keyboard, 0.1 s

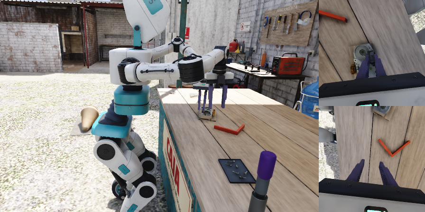R 297 313 993, 5 100 1, 100 -5 4, 53. L 281 418 1263, -4 98 -19, -97 0 22, 18. Base. Camera 479, 1 31 95, 100 -3 0

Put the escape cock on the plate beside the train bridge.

L> f3 x17
